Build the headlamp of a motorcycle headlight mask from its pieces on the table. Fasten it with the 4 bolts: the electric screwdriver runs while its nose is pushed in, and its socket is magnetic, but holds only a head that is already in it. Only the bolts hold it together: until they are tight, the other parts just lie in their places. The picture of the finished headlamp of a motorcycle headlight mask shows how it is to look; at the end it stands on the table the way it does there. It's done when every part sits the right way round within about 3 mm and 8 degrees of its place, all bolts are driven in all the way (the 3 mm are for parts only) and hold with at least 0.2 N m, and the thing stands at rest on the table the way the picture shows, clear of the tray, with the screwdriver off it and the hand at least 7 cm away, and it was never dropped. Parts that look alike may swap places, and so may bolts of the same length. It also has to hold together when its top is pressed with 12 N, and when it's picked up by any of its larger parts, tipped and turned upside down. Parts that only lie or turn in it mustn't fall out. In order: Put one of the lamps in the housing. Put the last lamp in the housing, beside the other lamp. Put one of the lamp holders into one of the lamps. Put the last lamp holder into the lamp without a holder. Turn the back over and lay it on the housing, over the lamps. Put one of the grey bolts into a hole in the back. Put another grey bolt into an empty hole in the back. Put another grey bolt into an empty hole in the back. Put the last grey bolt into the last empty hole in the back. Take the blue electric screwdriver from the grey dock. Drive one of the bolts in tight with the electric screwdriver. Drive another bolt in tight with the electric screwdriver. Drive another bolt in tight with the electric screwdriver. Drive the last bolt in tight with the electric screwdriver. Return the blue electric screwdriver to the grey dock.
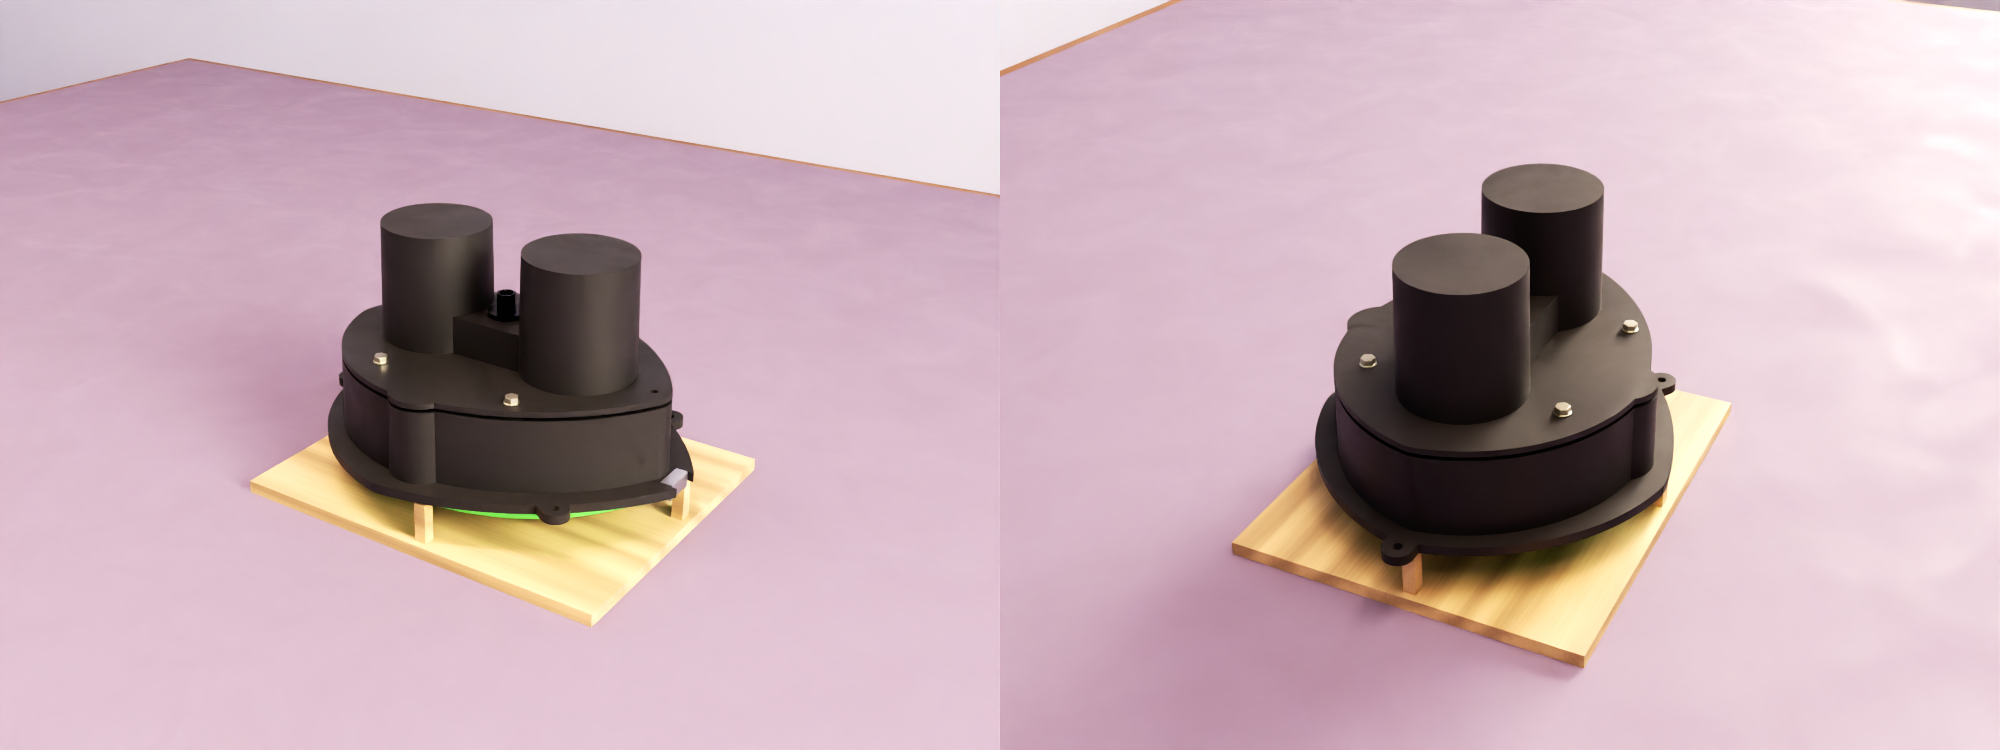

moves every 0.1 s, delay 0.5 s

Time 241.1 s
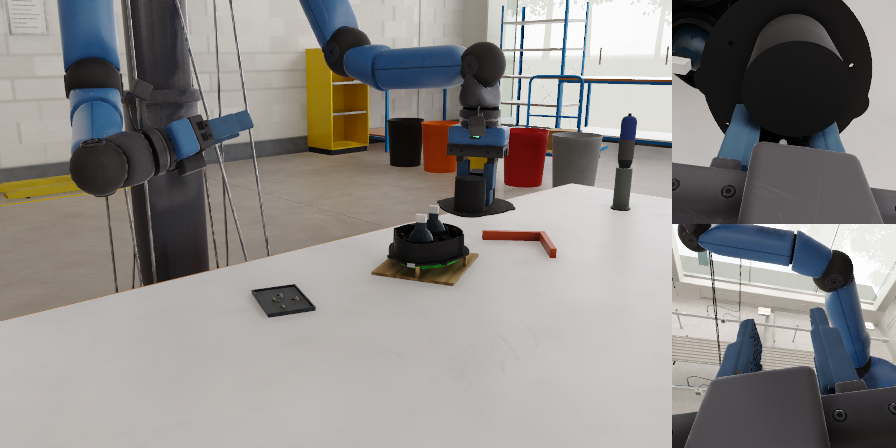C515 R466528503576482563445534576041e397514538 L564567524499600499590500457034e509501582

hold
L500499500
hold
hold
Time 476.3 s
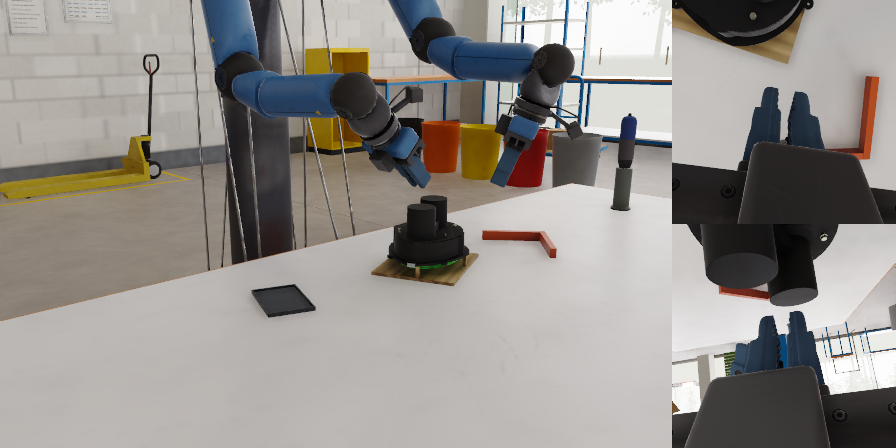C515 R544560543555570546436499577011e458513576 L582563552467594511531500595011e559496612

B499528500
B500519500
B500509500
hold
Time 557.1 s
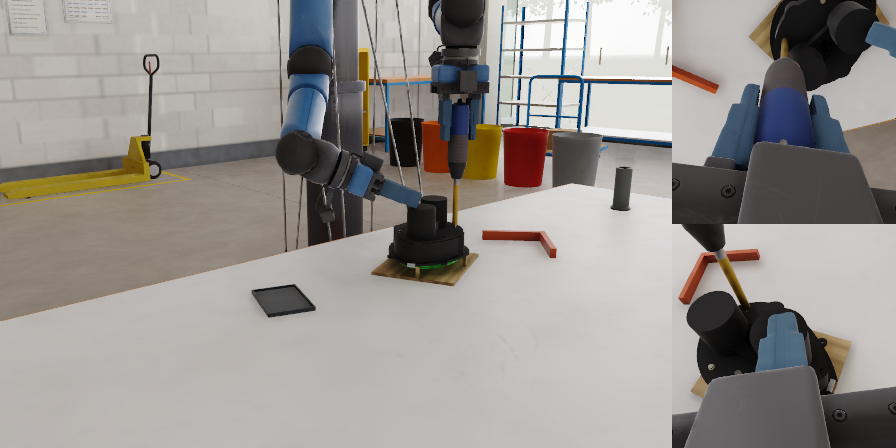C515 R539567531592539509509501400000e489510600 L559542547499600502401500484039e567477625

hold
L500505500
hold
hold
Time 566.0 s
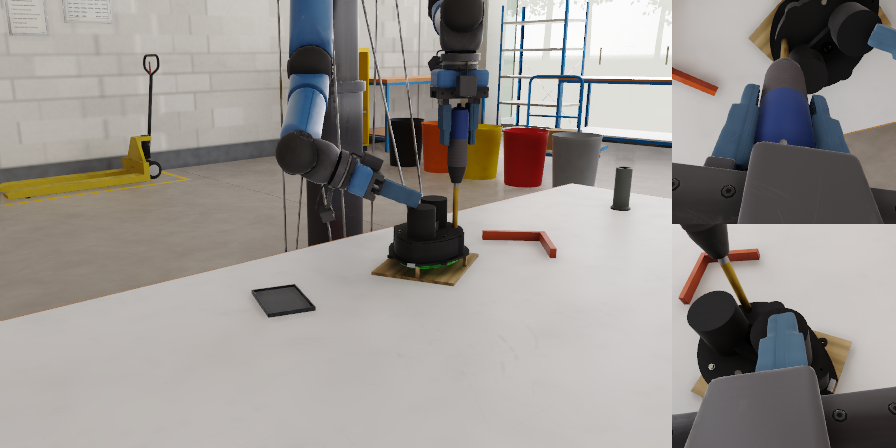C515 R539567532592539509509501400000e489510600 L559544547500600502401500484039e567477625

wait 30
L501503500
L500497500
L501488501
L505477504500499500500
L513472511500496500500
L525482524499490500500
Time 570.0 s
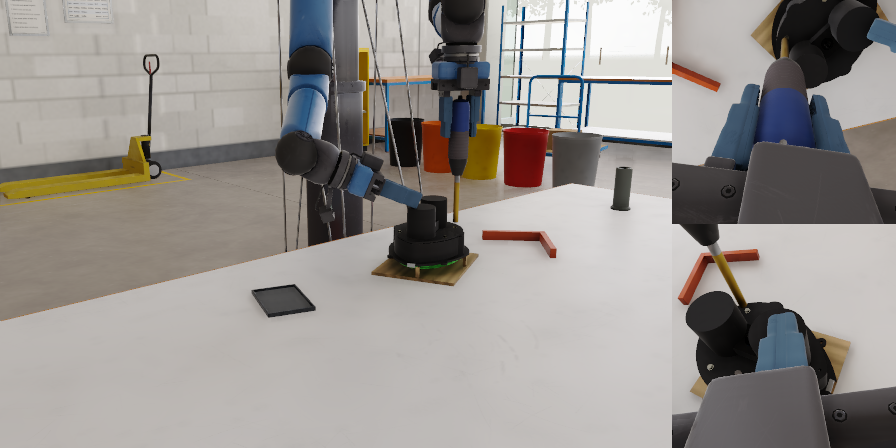C515 R539567531592539509509501400000e489510600 L560538548499600502401500483039e568480627

R477483487 L537498534496474500500
R470484481 L535498537494474501500
R467487476 L534498539493473501500
R466489473 L535498539494471501500
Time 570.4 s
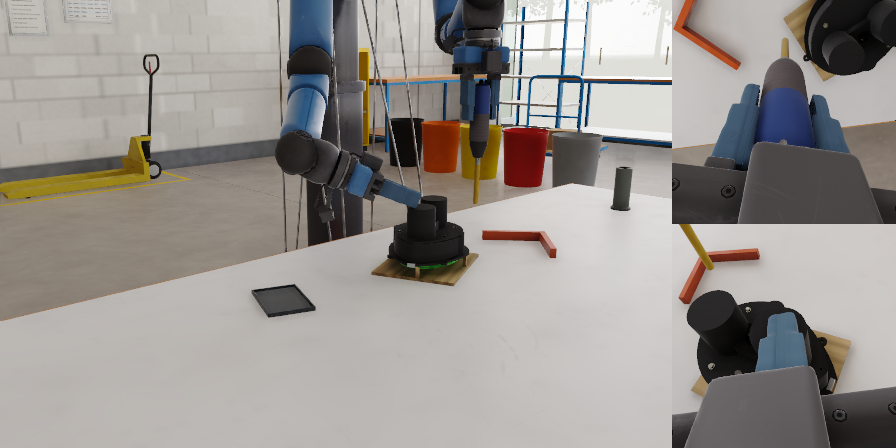C515 R539566531592539509509502400000e489510600 L573534561499600499407498463039e574493639

R468491473 L536498537495468501500
R471493475 L538499535496466501500
R476495481 L539499534496465502500
R484496487 L540500534496465502500
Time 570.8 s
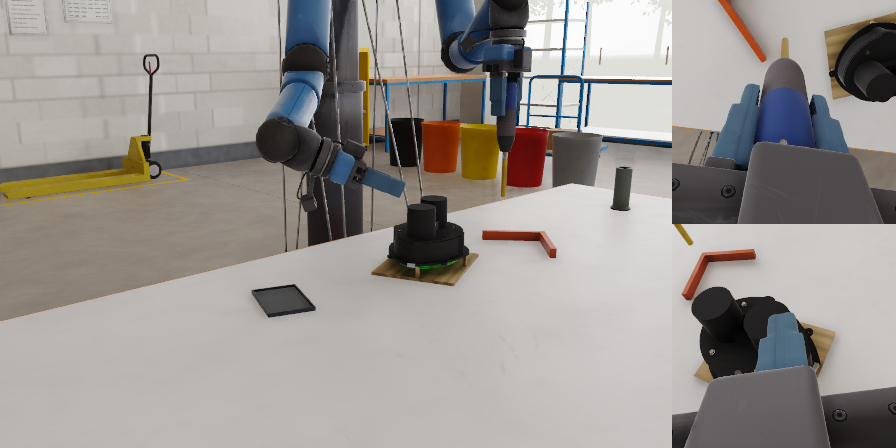C515 R530560526591540509509501400000e486508596 L589533576499600492427493432039e580503654

R492497493 L540500534497464502500
L541498534497463503500
R499500501 L541497534497464502500
L541497535497465502500
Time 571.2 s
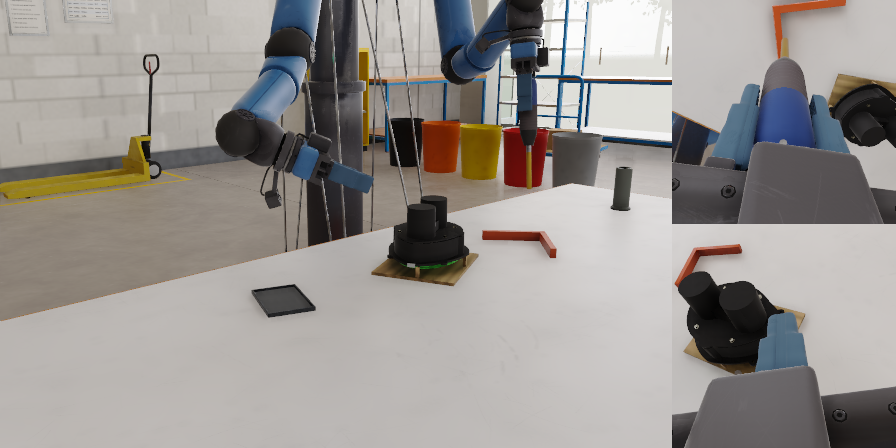C515 R516556514592539509509501400000e479500581 L605533592503599484466485407039e582510670

L539496535497466502500
R500500500 L539497535497467502500
L540498535497468501500
L541498535498470501500
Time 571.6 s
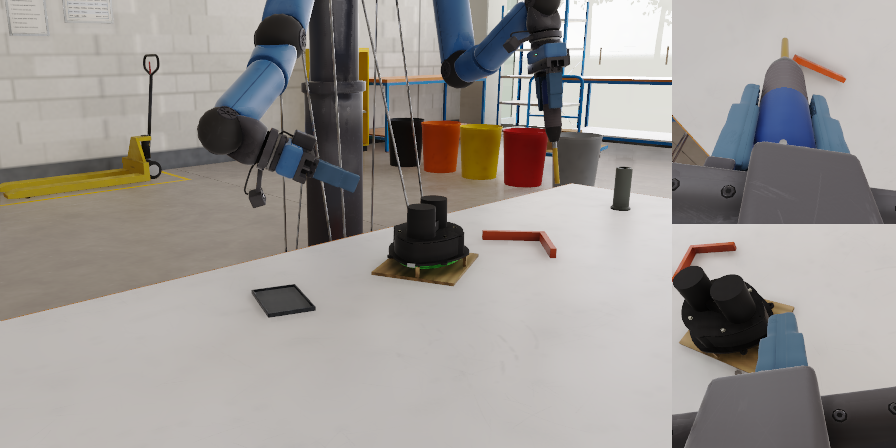C515 R511555510592539509509501400000e476495575 L622533607508598481520480404039e584512680

L541498535498472502500
L540498534498474502500
L540497533499477501500
L540496533499480501500
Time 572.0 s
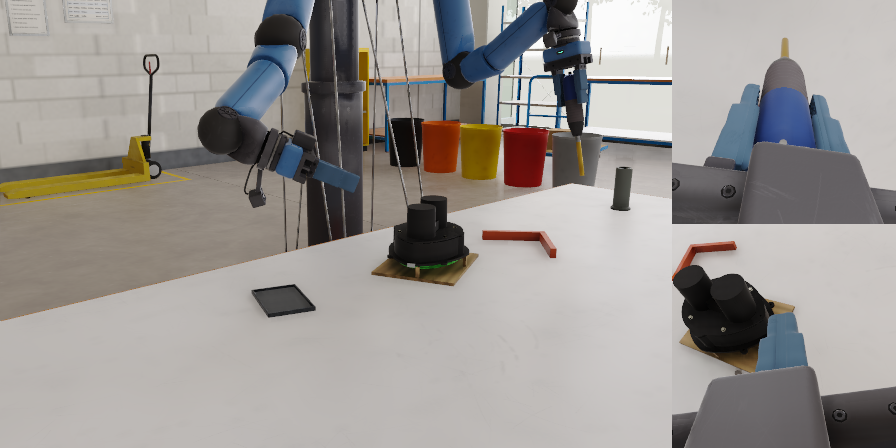C515 R511555510591539509509501400000e476495576 L640532622514597482566478428039e586513685

L537496531500483501500
L531497525500488501500
L523498518500492501500
L515499512
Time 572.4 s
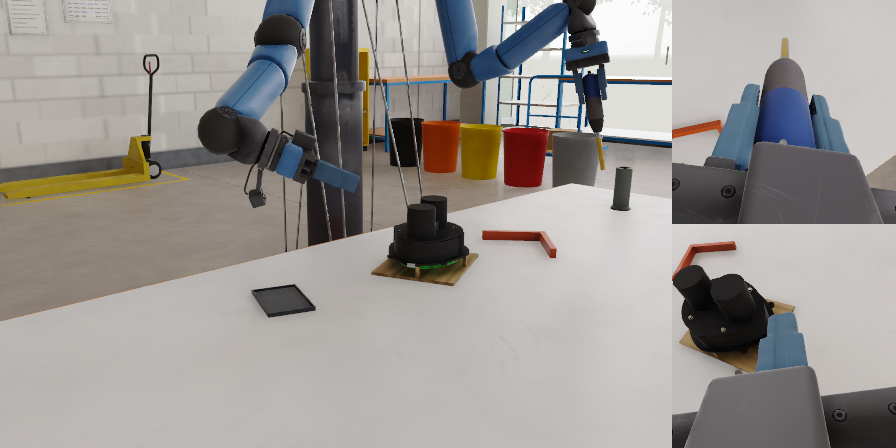C515 R511555510591539509509501400000e476495575 L657532638518597486591478464039e590513687

L508499506
L502499502
L500498501
hold
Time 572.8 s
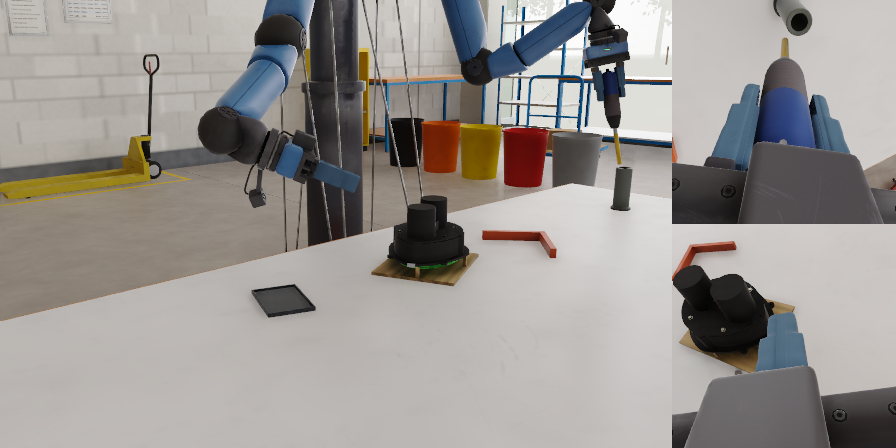C515 R511555510591539509509501400000e476495575 L673531651518598489597480488039e599511687

hold
hold
hold
hold
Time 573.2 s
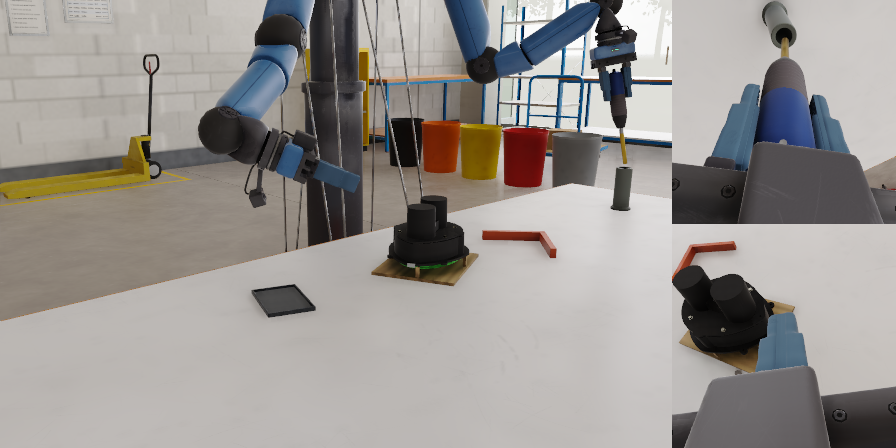C515 R511555510591540509509501400000e476495575 L678532654518598490598481491039e601510687

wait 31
L500499500
L502503499501499502500
L505508498502499504500
L510514495503500507500
L514519493504500510500
L513522493504500510500
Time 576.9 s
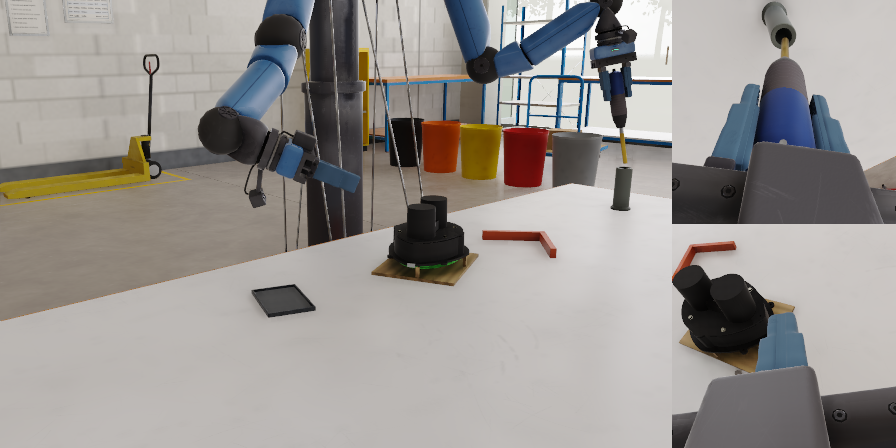C515 R511555510591539509509501400000e476495575 L678531654518598490598481491039e601510687

L509525494503500507500
L504528497502500503500
L500528500
L499523502
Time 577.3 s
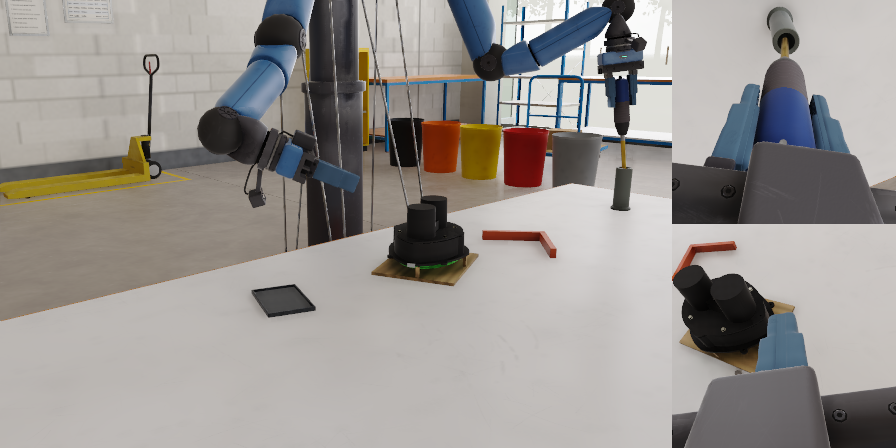C515 R511555510591539509509501400000e476495575 L681537653510599494599490491039e606508685

L500516502
L501510500
L500508499
L500506500
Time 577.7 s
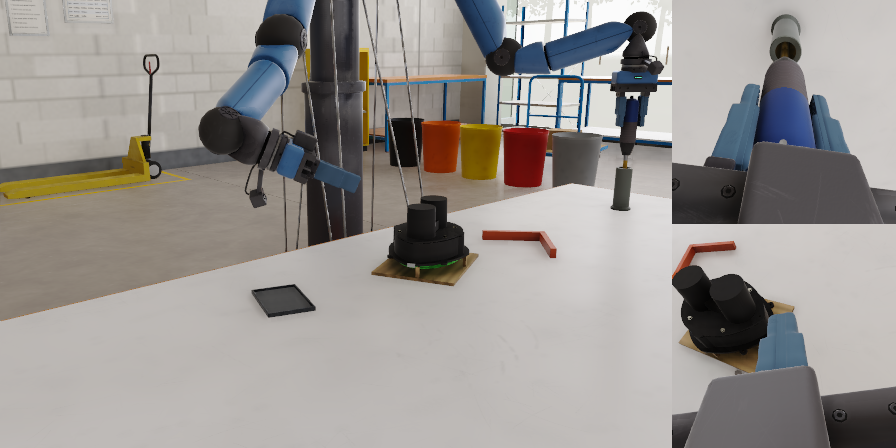C515 R511555510591540509509501400000e476495575 L685550651500600499600500491039e613505682

L499504501
L499502500
hold
hold
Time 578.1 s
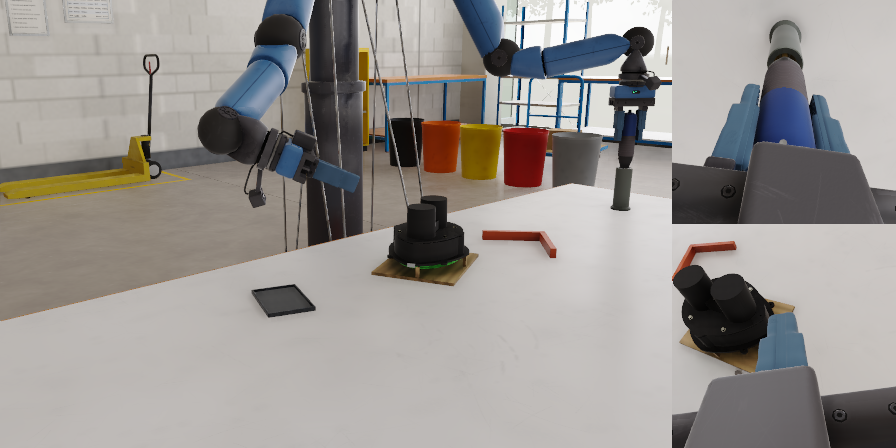C515 R511555510591539509509501400000e476495576 L685557651501600498600499491039e612505682

hold
hold
hold
hold
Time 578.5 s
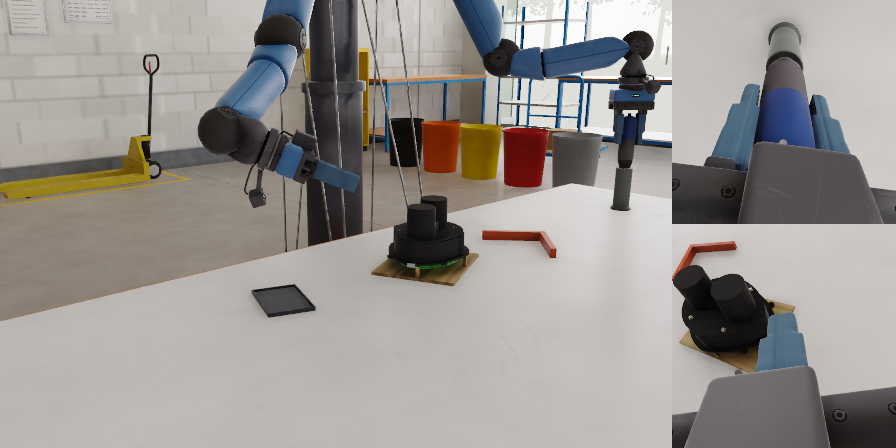C515 R511555510591539509509501400000e476495575 L685559651501600499600499491039e611505683

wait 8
L500502500499500501525
hold
hold
hold
hold
hold
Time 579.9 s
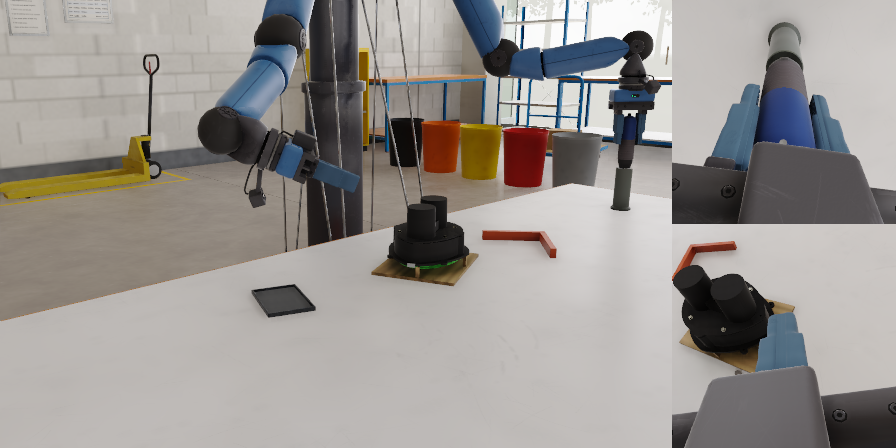C515 R511555510591539509509501400000e476495575 L685559651501600499600499491039e611505683

L500499499
L499498495
L499497490
L499497485
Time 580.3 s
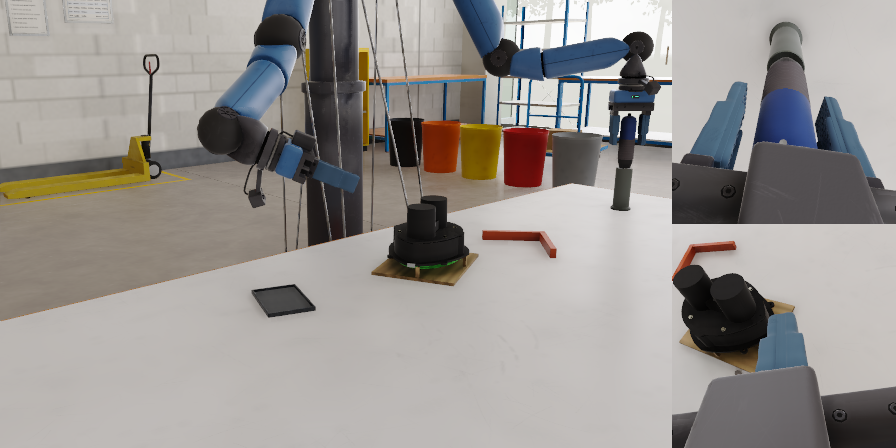C515 R511555510591539509509501400000e476495575 L685559651500600498600500491064e611505683

L498496481
L497495475
L497492472
L498485475
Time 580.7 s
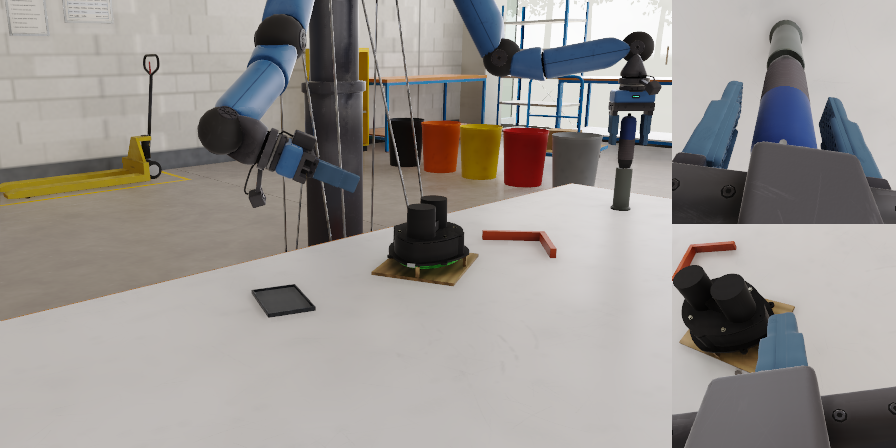C515 R511555510591539509509501400000e476495575 L685559650500600498600500491064e612505682

L498482483
L499484492
L500490498
L500496501
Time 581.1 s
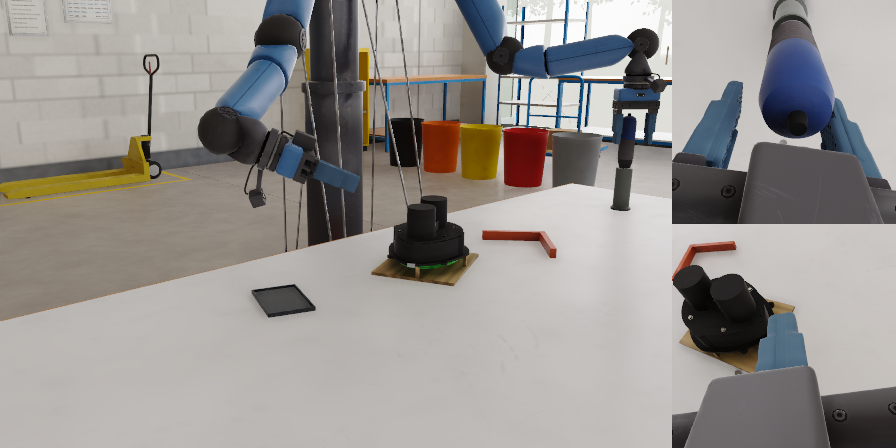C515 R511555510591539509509501400000e476495576 L684558641500600498600500491064e613504678

L500499501
hold
hold
hold
